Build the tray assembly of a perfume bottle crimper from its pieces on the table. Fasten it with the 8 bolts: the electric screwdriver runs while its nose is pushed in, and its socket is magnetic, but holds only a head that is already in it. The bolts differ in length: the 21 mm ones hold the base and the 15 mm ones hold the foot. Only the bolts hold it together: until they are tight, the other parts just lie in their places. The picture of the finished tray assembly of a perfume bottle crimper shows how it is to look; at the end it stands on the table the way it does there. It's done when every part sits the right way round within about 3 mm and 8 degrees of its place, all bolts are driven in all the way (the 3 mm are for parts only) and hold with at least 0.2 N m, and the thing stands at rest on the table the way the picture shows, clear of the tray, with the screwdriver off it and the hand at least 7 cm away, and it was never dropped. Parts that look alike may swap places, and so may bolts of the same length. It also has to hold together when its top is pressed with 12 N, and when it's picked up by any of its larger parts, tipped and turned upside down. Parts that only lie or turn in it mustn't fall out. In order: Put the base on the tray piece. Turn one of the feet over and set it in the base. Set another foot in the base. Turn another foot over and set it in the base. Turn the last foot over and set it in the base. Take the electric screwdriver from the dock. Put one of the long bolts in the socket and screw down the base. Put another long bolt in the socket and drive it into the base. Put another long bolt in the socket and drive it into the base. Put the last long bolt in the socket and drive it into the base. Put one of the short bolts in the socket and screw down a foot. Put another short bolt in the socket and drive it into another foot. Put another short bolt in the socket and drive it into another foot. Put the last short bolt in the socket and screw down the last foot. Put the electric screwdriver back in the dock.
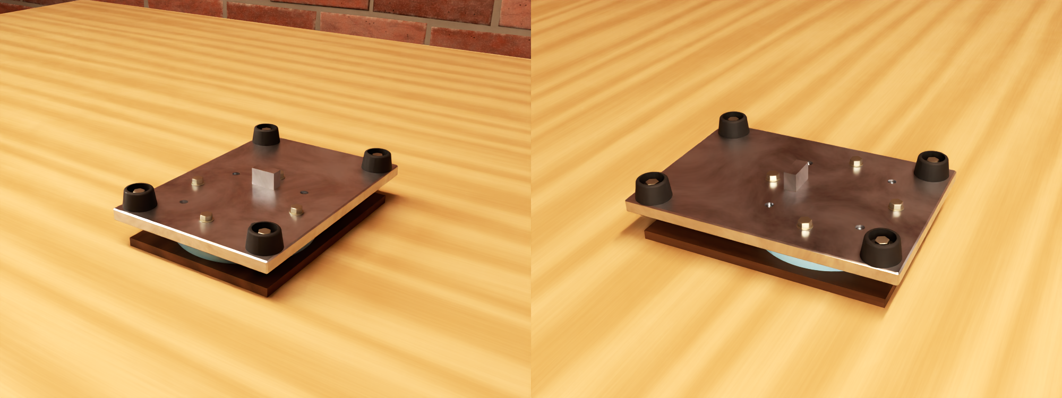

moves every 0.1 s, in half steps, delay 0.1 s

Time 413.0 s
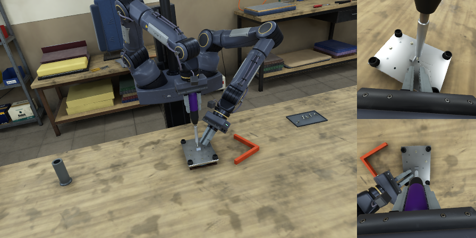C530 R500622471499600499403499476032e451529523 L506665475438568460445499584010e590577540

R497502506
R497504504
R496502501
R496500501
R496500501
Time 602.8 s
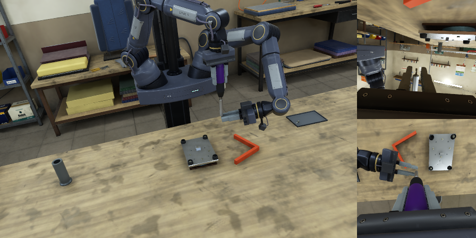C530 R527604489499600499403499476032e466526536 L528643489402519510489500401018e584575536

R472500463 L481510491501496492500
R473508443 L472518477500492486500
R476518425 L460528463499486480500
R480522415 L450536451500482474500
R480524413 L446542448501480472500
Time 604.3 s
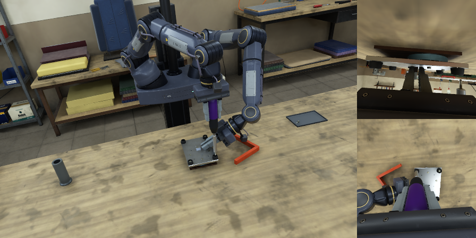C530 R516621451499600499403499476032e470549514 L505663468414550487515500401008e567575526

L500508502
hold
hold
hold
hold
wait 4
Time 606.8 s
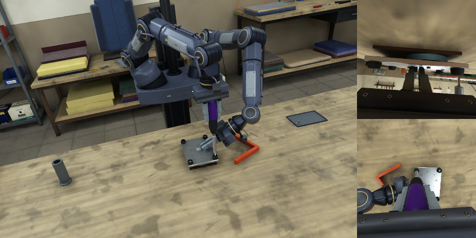C530 R515622452499600499403499476032e470548514 L504663468414550487515500401008e567575525

R498504502
hold
R496500501
hold
hold
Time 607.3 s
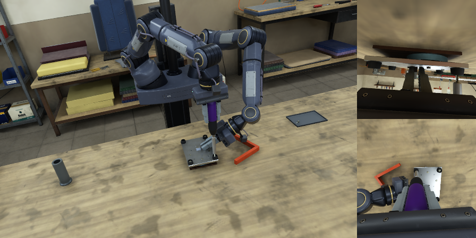C530 R515623452499600499403499476032e469548514 L504663468414550487515500401008e567575525

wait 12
R500498502
R499498504
R501500504
hold
hold
hold
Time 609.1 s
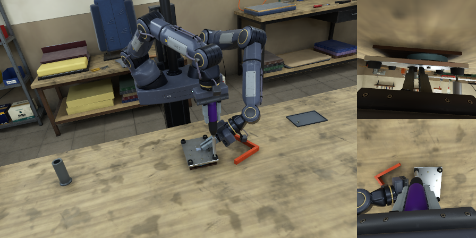C530 R516624453499600499403499476032e470548514 L504663468414550487515500401008e567575525

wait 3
R498500502
R498502502
hold
R500500502
R500500502
R498500502
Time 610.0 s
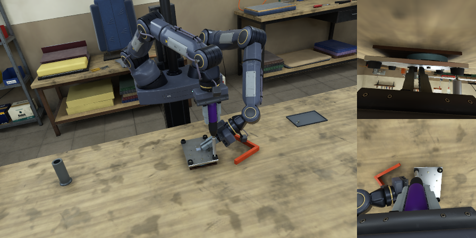C530 R515625453499600499403499476032e470548514 L504663468414550487515500401008e567575525

R496500501
hold
R498500502
R498500502
R498500502
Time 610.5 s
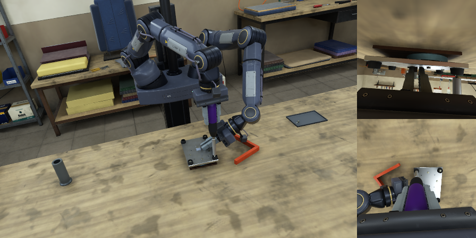C530 R515626452499600499403499476032e469548514 L504663468414550487515500401008e567575525

hold
R498498502
hold
hold
hold
hold
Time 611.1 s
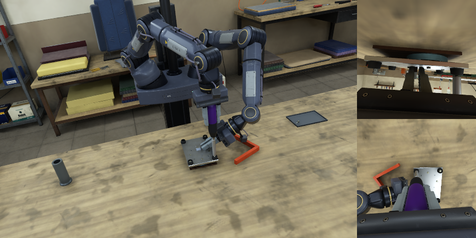C530 R515626452499600499403499476032e469549514 L504663468414550487515500401008e567575525

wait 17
R500496502
hold
hold
hold
hold
hold
hold
hold
R500500502
R499504504
R497508504
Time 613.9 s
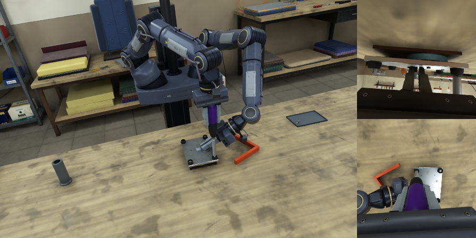C530 R515626452499600499403499476032e470549514 L504663468414550487515500401008e567575525

R497510504
R497510504
R497510504
R495510503
hold
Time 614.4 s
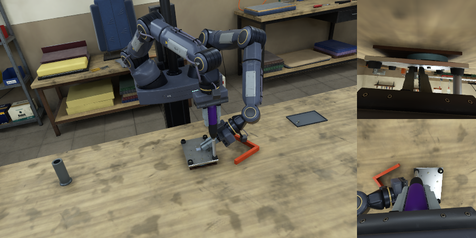C530 R515627453500600498403499476032e469548514 L504663468414550487515500401008e567575525

R495510503
hold
hold
R497510504
hold
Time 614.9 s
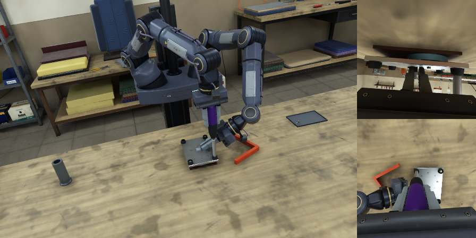C530 R515627453500600498403500476032e469548514 L504663468414550487515500401008e567575525

hold
hold
hold
hold
hold
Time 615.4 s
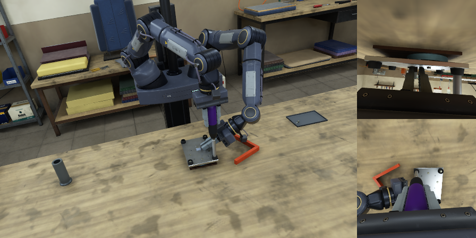C530 R515628453500600498403499476032e469548514 L504663468414550487515500401008e567575525

hold
hold
hold
R495510503
R495512503
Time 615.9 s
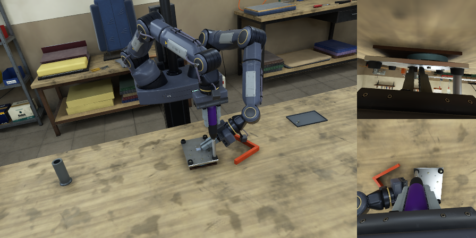C530 R515628453500600498403499476032e469549514 L504663468414550487515500401008e567575525

hold
hold
R497512504
hold
hold
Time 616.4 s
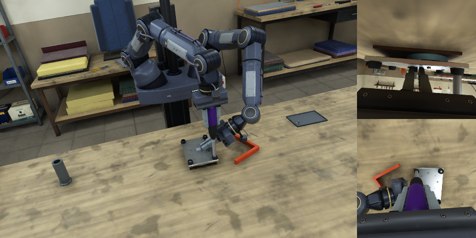C530 R515628453500600498403500476032e469549514 L504663468414550487515500401008e567575525

R495512503
hold
R495512503
hold
R497512504
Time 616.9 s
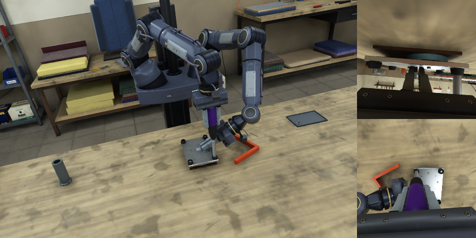C530 R515628453500600498403500476032e469549514 L504663468414550487515500401008e567575525

hold
R497514504
hold
R495512503
hold
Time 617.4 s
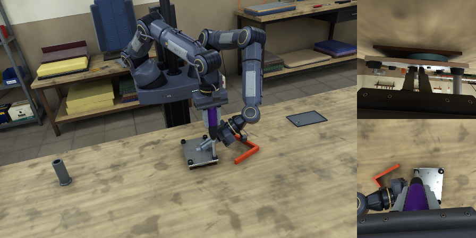C530 R515629453500600498403499476032e469549514 L504663468414550487515500401008e567575525

hold
hold
R497512504
hold
R495514503
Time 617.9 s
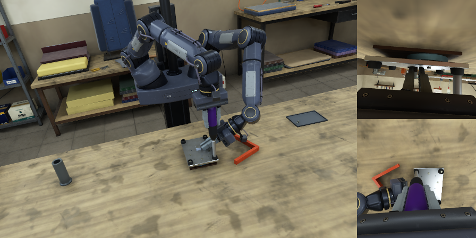C530 R515629453500600498403499476032e469549514 L504663468414550487515500401008e567575525

hold
R495512503
hold
hold
hold
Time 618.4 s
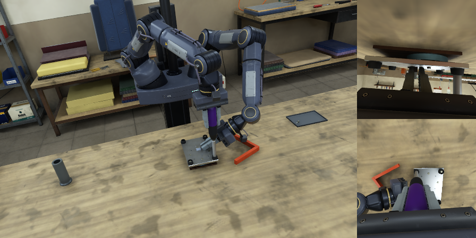C530 R515629453500600498403499476032e469549514 L504663468414550487515500401008e567575525

hold
R495514503
hold
hold
R495512503
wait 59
R497508504
R498504502
R498498502
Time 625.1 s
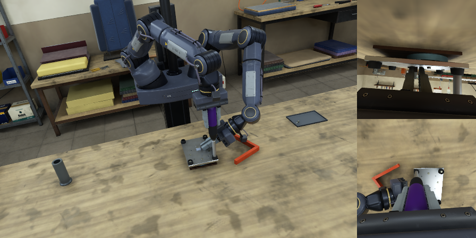C530 R515629453500600498403499476032e469549514 L504663468414550487515500401008e567575525

R496492501
R498482502
R497470504
R492450509
R485440516 L503506507
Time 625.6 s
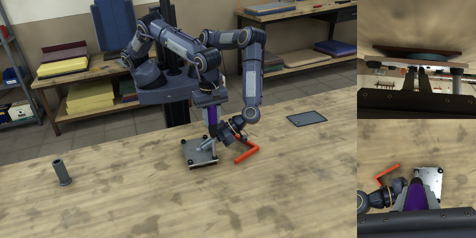C530 R515625453500600499403499476032e469548514 L504663468414550487515500401008e567575525

R474434524 L507498505
R464432532 L513486504
R461434540 L523472508501500496500
R459432548 L536462516503498494505
R462438546 L551464523506498491500
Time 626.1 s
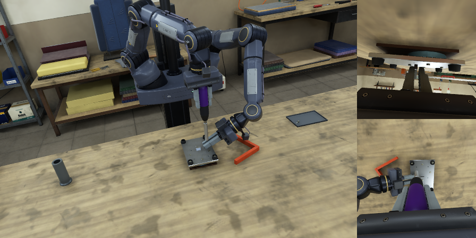C530 R508609459500600498403499476032e461535521 L507661469415551487515500401008e568572527

R463442538 L569472526509496485500
R473454528 L580486528509496481500
R481468519 L592498534512494476500
R488482510 L597504539513492474500
L597506539513492474500
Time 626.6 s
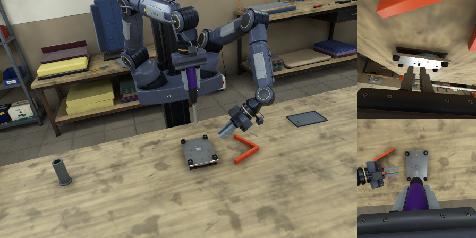C530 R500596468500600498403499476032e453525529 L526655475424564488520505402013e572559533

L595506539513492474500
R500498502 L595504539513492474500
L596502541513492474500
L598502541511490473500
L599502539511490471500
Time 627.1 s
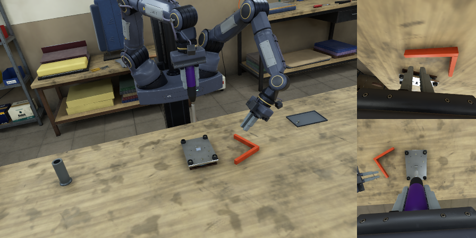C530 R500595468499600499403499476032e452524530 L555657486444582491530511405013e573548540

L599506539511490471500
L599504539511490473500
L595502541509490473500
L598500541509488473500
L596502541507488473500
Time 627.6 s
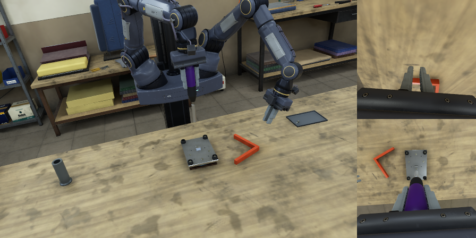C530 R500596468499600499403499476032e452524530 L579658496465593494541510409013e573545543

L603502540507488471500
L601502538507488473500
L597504535506488475500
L592510534506490475500
L576516527504492478500
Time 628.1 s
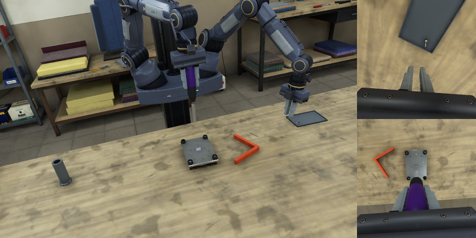C530 R500596468499600499403499476032e452524530 L609660506490600499554504416013e574545544

L551524521503494484500
L528524513502496490500
L509518506
L499510504
L496502501
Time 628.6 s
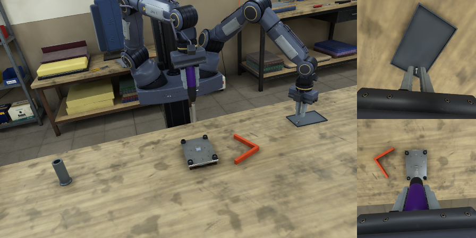C530 R500596468499600499403499476032e452524530 L619665510500600501557500418013e576549542

hold
hold
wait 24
L496500499
L492504497498498500500
L489512494
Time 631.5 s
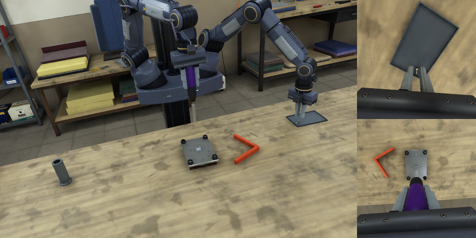C530 R500596468499600499403499476032e452524530 L619666510500600500557500418013e576549541

L489518496500496500500
L490520496
L492516497500498498500
L494510499
L496506501
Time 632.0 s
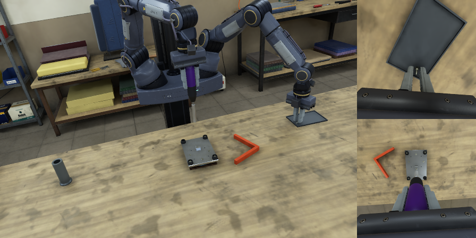C530 R500596468499600499403499476032e452524530 L617671508501600500559499420013e575552539

hold
hold
L498496502500500500494
hold
hold
hold
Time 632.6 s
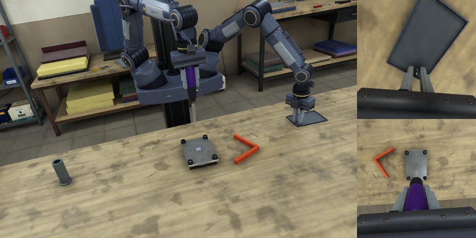C530 R500596468499600499403499476032e452524530 L616672508501600500559500420010e575553539

hold
L502498502500500500497
L504498503
L507500505
L509498508
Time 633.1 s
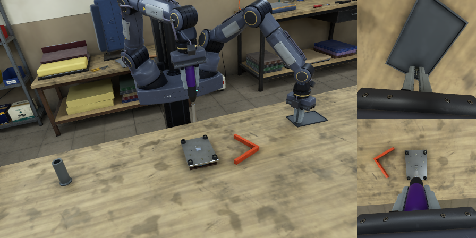C530 R500596468499600499403499476032e452524530 L617672508501600500559500420009e576553539

L509498508
L505498505500500500505
hold
L500498502
hold
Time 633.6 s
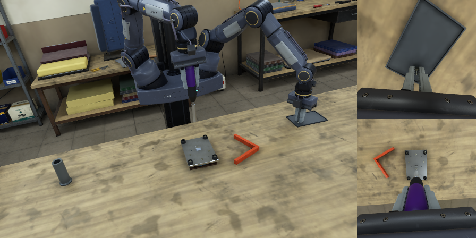C530 R500596468499600499403499476032e452524530 L619672510501600500559500420012e577553540

hold
hold
hold
hold
hold
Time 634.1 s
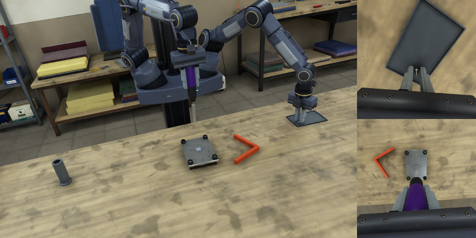C530 R500596468499600499403499476032e452524530 L619672510501600500559500420014e577553540

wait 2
L496498499
L492498499
L490500496
L490502496
L490504496
L492506497
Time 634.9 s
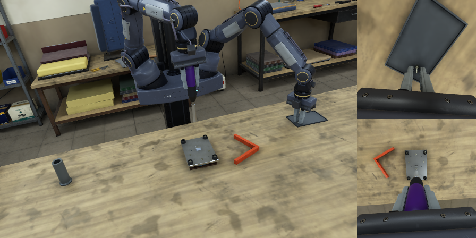C530 R500596468499600499403499476032e452524530 L617672508501600500559500419014e576554539

L496506499
L498498502
hold
hold
hold
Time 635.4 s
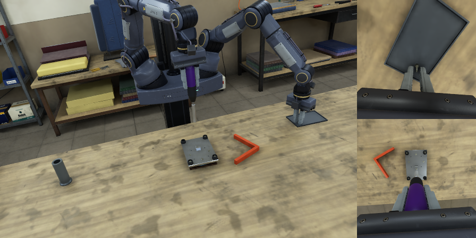C530 R500596468499600499403499476032e452524530 L617673508501600500559500420014e576554539

hold
hold
L498498502500500500487
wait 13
L498492502
L498484502
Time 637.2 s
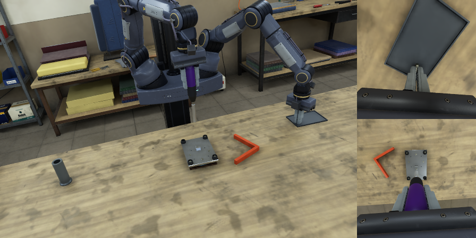C530 R500596468499600499403499476032e452524530 L617673508501600500559500420003e576554539

L496476499498504502500
L490470498497510504500
L482472497495518505500
L474476496493524507500
L468482495490530510500
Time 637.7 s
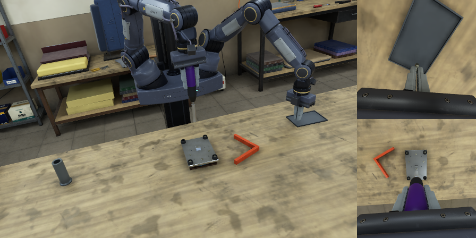C530 R500596468499600499403499476032e452524530 L615667508498600498554499416003e576549541

L465488494490534512500
L463492492488534510500
L461492491488534510500
L463490492486534510500
L463490492486536510500
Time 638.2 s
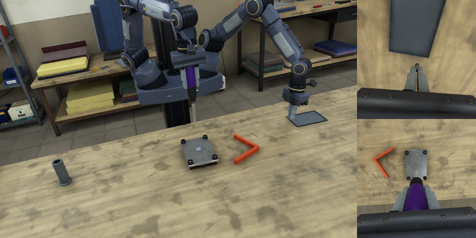C530 R500596468499600499403499476032e452524530 L606664506487599491526494404003e580546548

L463492494484534509500
L465492494485534507500
L462490496483534507500
L462488496483534507500
L465488494481532507500
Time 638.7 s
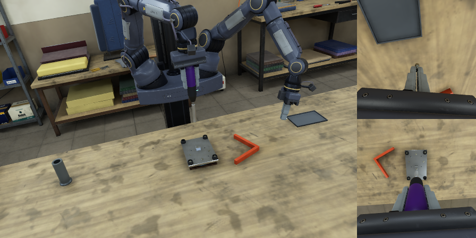C530 R500596468499600499403499476032e452524530 L596662504475595483495481402003e585544554

L465490494481532507500
L465490494481532505500
L463490494479532505500
L463490494477532504500
L461490493477532504500
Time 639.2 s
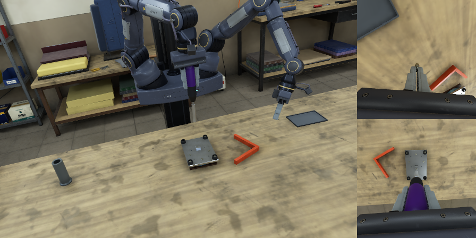C530 R500596468499600499403499476032e452524530 L587660502464590475468463412003e590544560

L461490491477530504500
L461490489477530504500
L463490492475530502500
L463490494475530502500
L462492496473528502500
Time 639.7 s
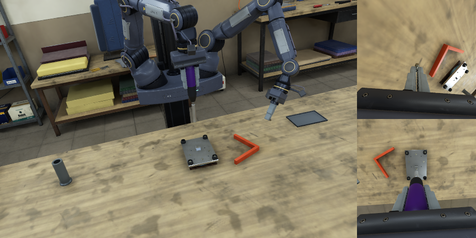C530 R500596468499600499403499476032e452524530 L577658499453583468447445435003e595547565

L462492496473528502500
L465490494471528501500
L467486492471526501500
L466486494472526499500
L465486494472526499500
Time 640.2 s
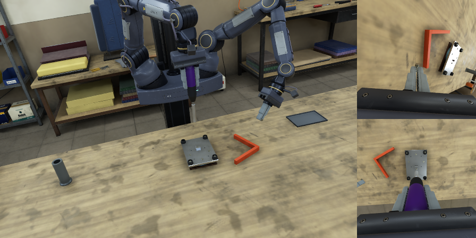C530 R500596468499600499403499476032e452524530 L568655497442572461434431469003e602553571

L465490494470524499500
L465490494468524499500
L465490494468522499500
L463490494470522499500
L463488494468522497500
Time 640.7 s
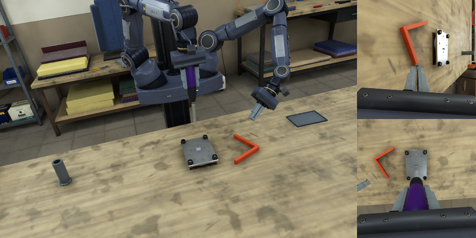C530 R500596468499600499403499476032e452524530 L559653496435562457430428501003e606559574

L462486496466520496500
L464486496466520496500
L466488494466520496500
L464488496466518496500
L464488496466516496500
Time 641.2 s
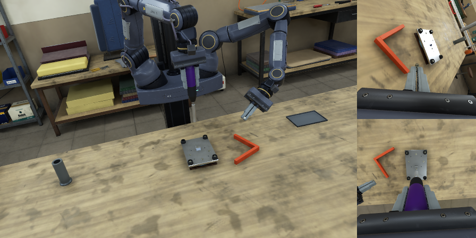C530 R500596468499600499403499476032e452524530 L550650493427550453432438539003e612572579

R503496507 L465488494466516496500
R512496514 L465490494464516496500
R526496525 L465490494464514496500
R539494533 L466488496464514496500
R554494542 L464486496463512494500
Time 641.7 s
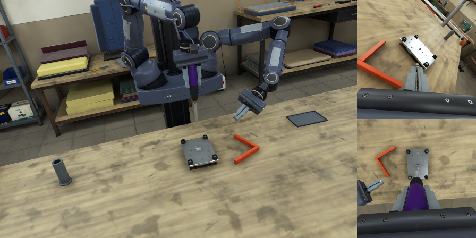C530 R503595470499600499403499476032e454524531 L542648492422538450437455563003e615583582

R563494545 L464486496463512494500
R567494546 L465488494465510494500
R567494546 L465488494464510496500
R560496543 L466488494464508496500
R550496537 L472490495468506495500
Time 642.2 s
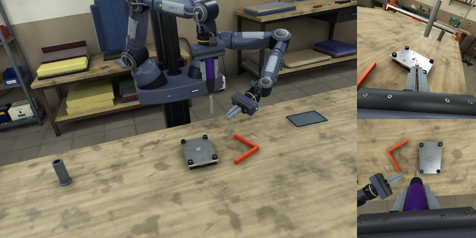C530 R521595483499600499403499476032e464525535 L532645489418523448444485581003e615602584

R536498528 L478494498478504496500
R523498520 L484496499486502498500
R510498512 L490498500492502499500
hold
hold
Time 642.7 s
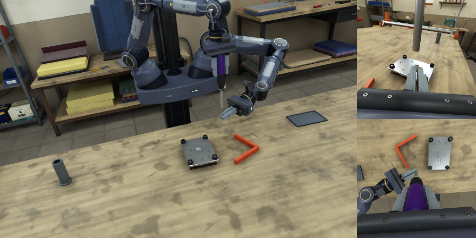C530 R529595488499600499403499476032e468526536 L528644489417517447446499584003e614608585

hold
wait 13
R497498504
R495504503
R493512505
R491522505
